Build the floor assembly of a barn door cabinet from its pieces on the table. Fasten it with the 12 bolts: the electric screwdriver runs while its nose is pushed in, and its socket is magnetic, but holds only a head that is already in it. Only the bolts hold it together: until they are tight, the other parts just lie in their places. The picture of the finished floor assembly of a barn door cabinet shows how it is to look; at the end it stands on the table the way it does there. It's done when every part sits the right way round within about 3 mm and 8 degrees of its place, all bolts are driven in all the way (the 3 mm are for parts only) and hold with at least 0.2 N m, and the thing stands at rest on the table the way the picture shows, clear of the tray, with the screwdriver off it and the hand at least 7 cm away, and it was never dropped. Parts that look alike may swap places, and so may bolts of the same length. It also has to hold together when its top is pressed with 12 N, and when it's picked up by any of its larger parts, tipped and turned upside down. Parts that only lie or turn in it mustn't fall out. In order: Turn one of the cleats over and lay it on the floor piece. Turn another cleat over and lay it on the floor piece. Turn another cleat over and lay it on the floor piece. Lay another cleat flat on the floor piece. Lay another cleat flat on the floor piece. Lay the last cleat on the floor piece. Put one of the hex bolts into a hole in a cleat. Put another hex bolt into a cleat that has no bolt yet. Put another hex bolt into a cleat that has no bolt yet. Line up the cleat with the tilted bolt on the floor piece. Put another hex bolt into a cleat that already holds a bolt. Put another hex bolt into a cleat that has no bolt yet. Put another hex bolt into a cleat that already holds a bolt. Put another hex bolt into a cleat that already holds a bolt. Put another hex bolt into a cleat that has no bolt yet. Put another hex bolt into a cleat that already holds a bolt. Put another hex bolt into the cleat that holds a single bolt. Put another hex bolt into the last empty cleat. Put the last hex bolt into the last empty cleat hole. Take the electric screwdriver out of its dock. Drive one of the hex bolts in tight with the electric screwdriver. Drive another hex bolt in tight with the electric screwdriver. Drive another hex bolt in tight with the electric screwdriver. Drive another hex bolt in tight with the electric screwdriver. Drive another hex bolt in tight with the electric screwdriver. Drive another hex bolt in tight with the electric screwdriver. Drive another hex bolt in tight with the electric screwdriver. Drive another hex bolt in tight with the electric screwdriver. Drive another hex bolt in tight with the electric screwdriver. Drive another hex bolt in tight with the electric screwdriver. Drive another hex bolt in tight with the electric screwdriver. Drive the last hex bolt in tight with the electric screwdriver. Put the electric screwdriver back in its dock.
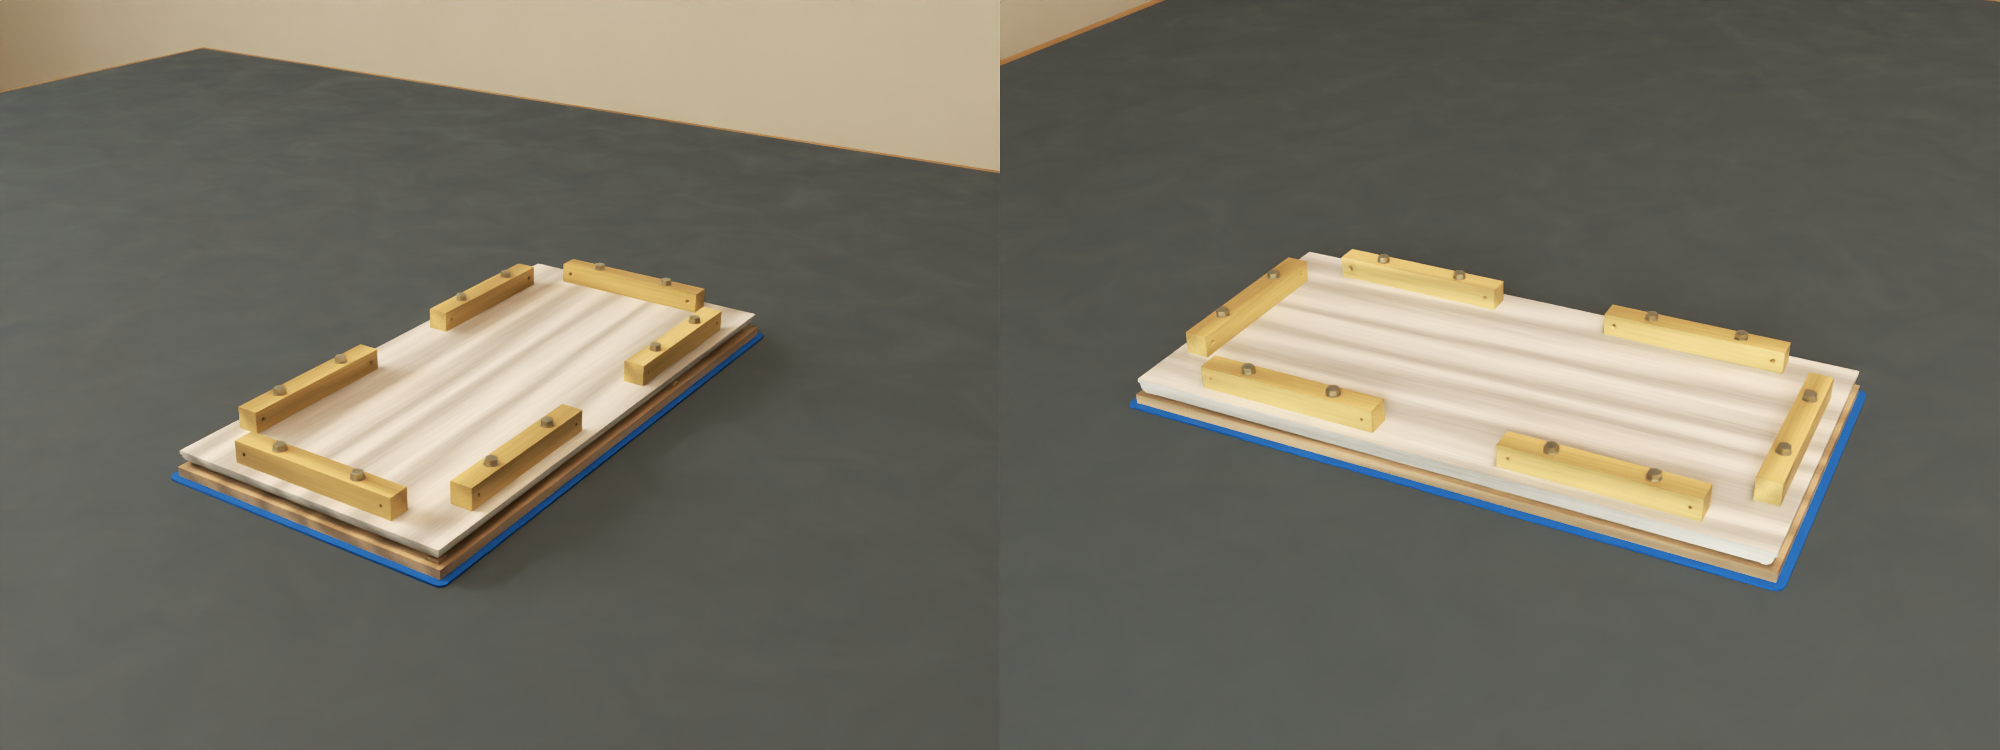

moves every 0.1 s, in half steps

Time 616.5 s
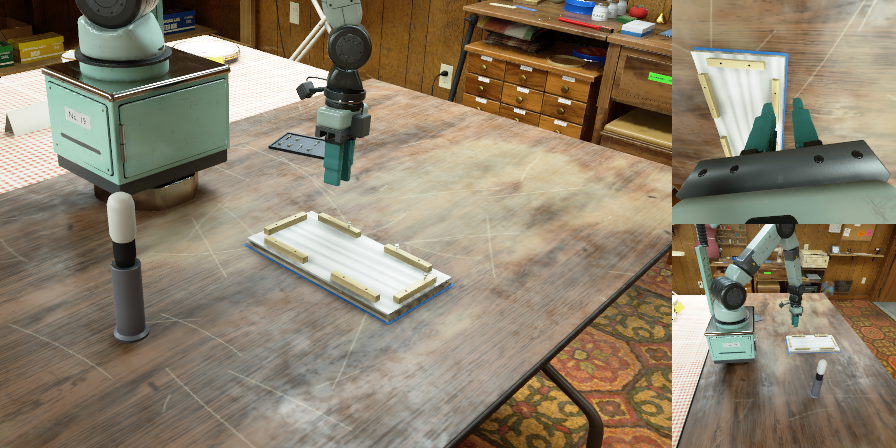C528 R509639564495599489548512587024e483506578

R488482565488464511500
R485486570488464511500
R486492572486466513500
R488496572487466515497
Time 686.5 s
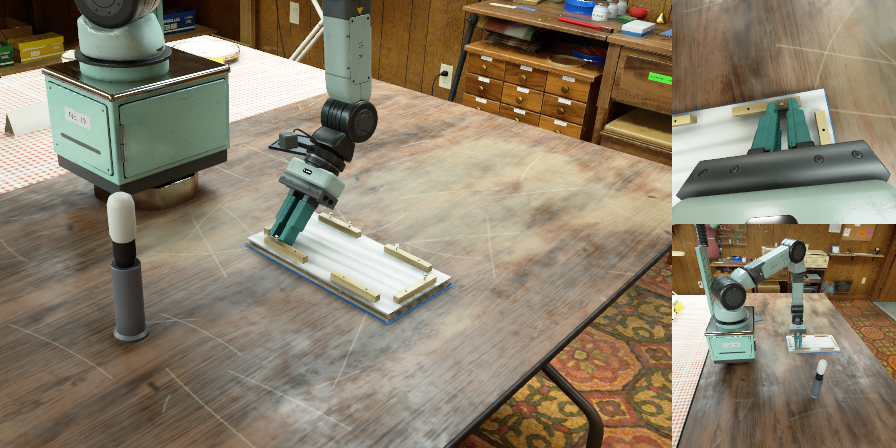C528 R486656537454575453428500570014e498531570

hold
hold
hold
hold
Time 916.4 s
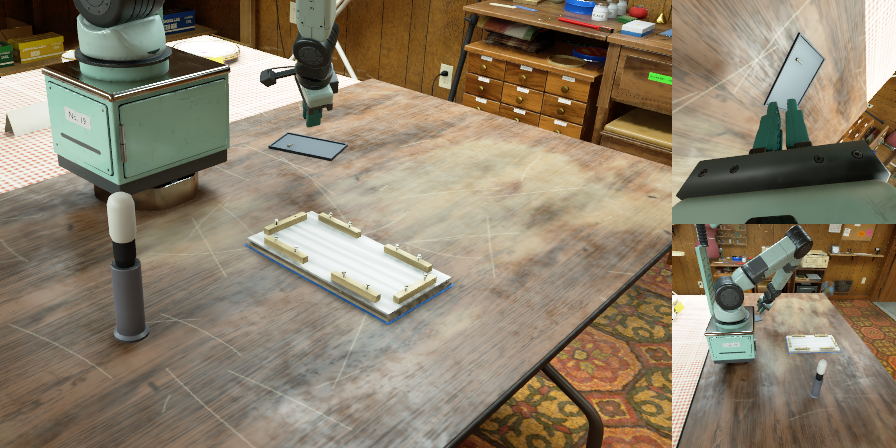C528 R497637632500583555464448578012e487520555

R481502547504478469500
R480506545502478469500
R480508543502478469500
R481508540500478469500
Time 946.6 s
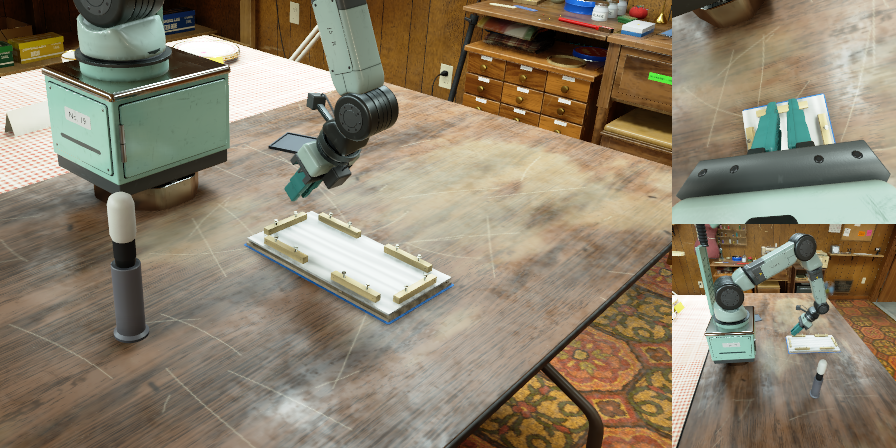C528 R491640553456579543573503569014e486523549

R460426443478514494507
R453438428478516494500
R447446417478516492516
R442452414478516492500
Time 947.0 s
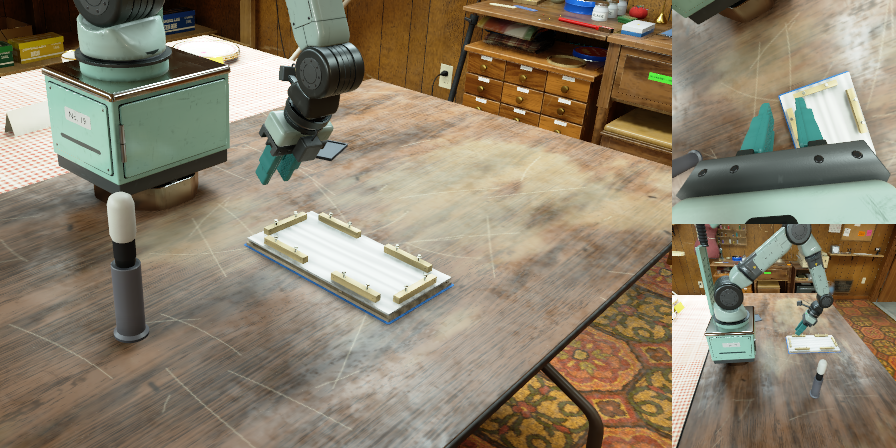C528 R482629540464586535580508560030e475508550

R440452414478516492510
R439454416480518492500
R439456420480518492510
R437456419480518490500
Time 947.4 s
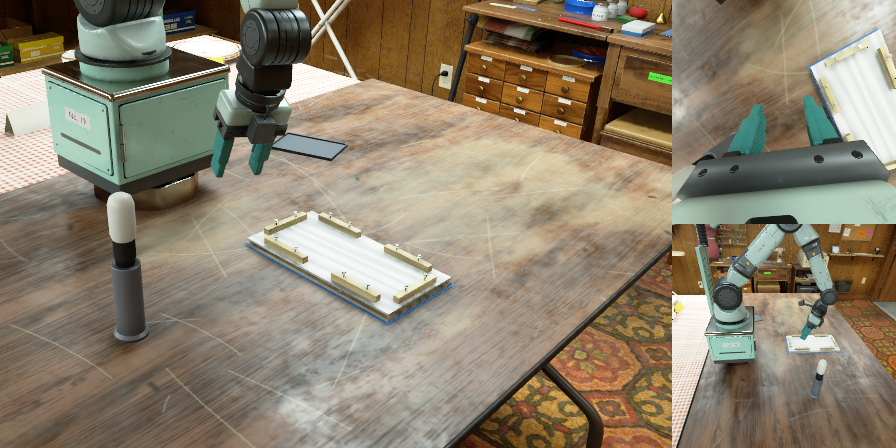C528 R468618520475594525588511547050e462498549

R441460420480516490509
R439462416482518489500
R439466418482518489500
R439464418481518487500
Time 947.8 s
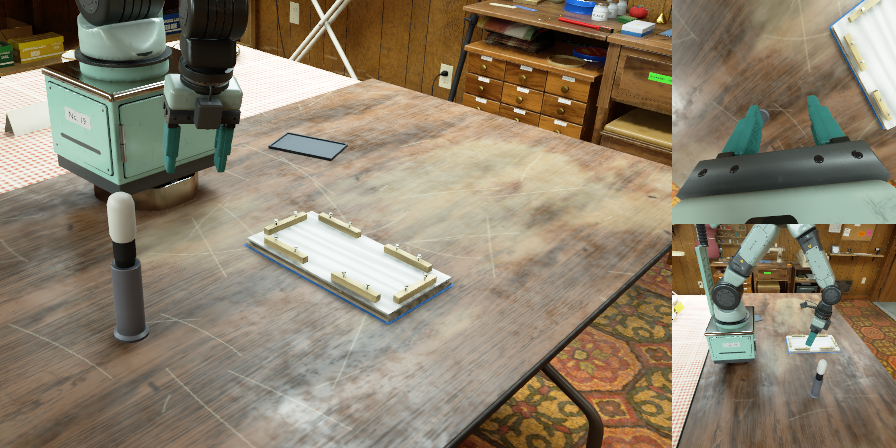C528 R456610503486598514594509533059e451492547

R441464418483518487500
R443466416483520487500
R443472417484518489500
R442476424486516489500
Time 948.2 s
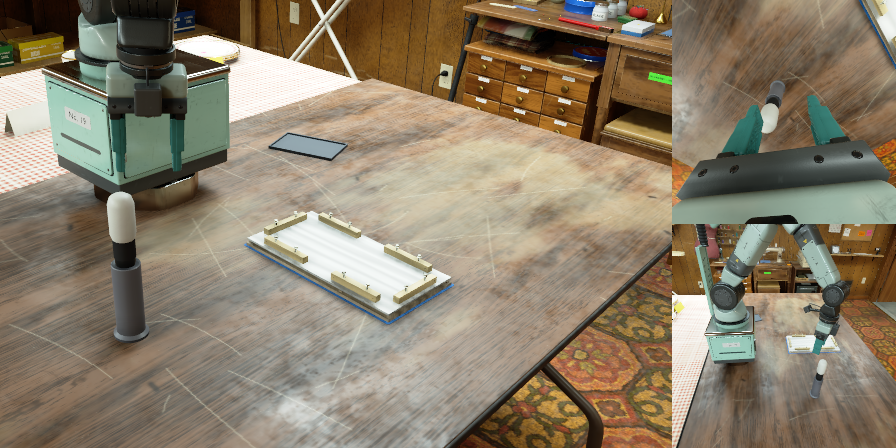C528 R444603486496600504598503520059e441490545

R451488436490512490500
R466502454493508493500
R484512473e502514479
R494508489
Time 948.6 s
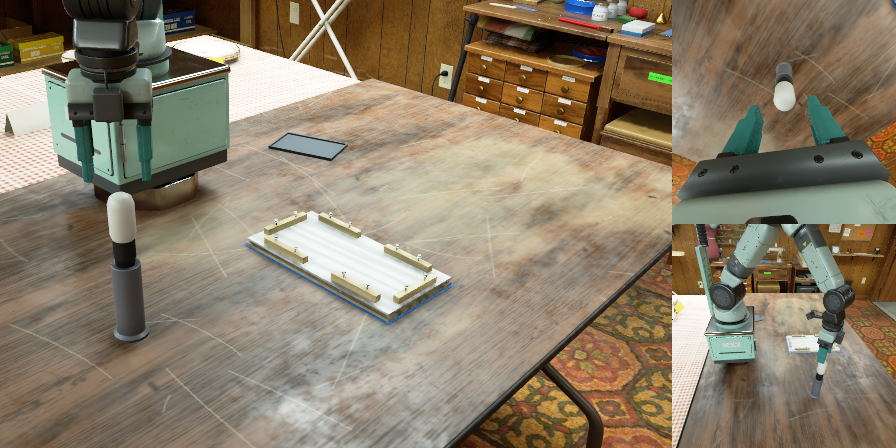C528 R437603477500600500599500515059e437492540

hold
R500500500
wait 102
R500510498
R502524498
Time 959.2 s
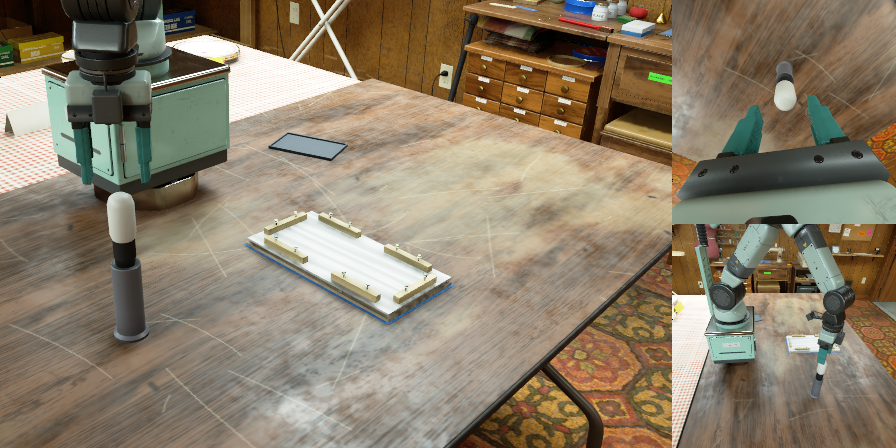C528 R437604477500600500599500515059e438492539

R502538500
R500548502
R498556502
R498560502
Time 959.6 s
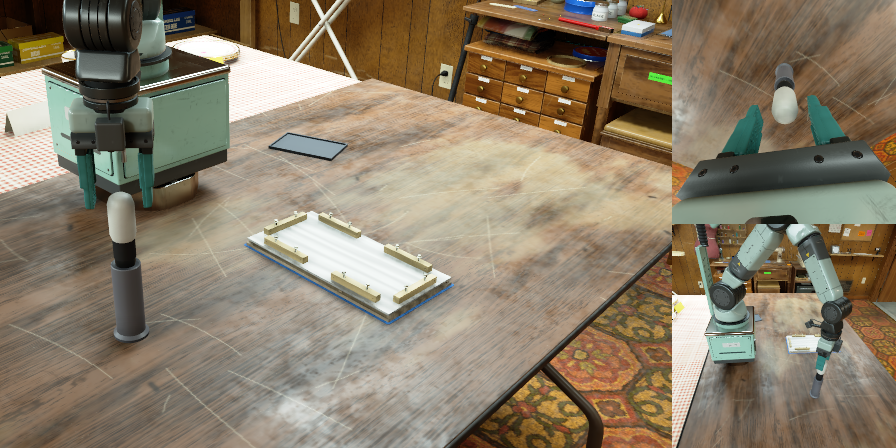C528 R437614477500600500599500515059e439496534

R500558500
R502552498
R500542498
R502528498500500500500
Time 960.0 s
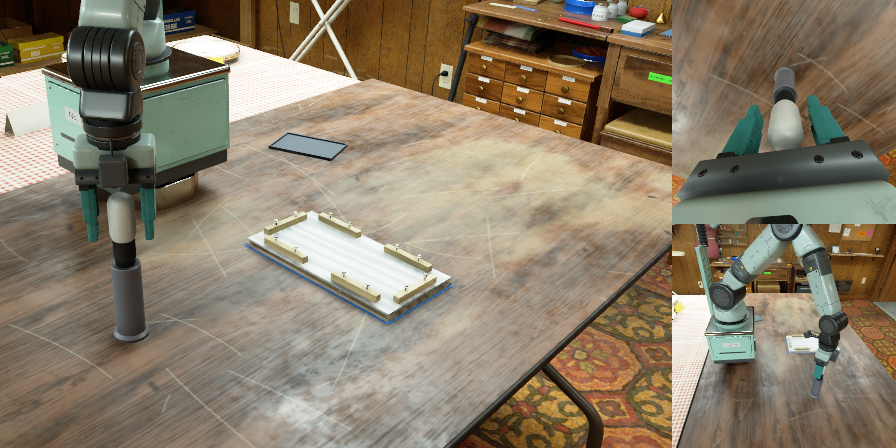C528 R437625477500600500599500515059e440502528

R502516498
hold
R500502500
R500500500500500500460
R500500500500500500460
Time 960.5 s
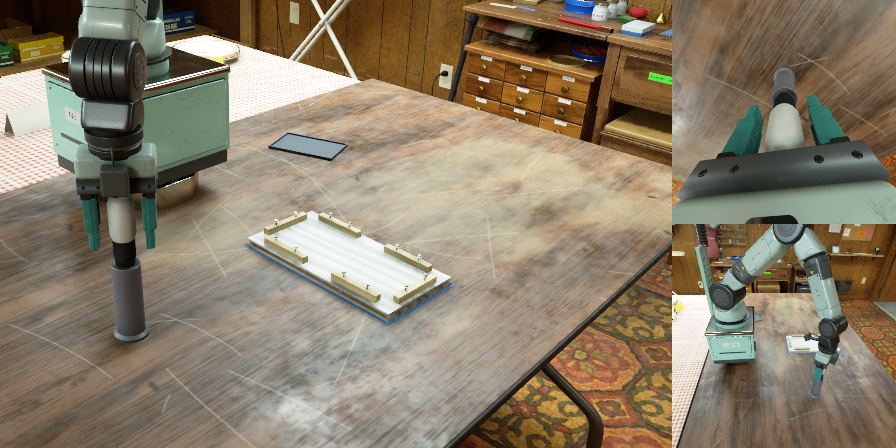C528 R438627477500600500599500515059e440503526

R500500500500500500460
R500500500500500500460
R500500500500500500460
R498500500500500500490
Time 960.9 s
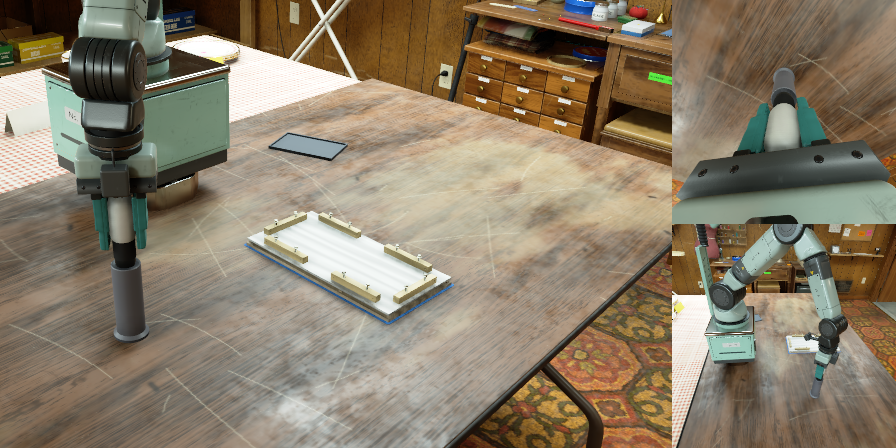C528 R438627477500600500599500515035e440503526

R498500500500500500490
R498500500500500500490
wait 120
R498494500
R498478500
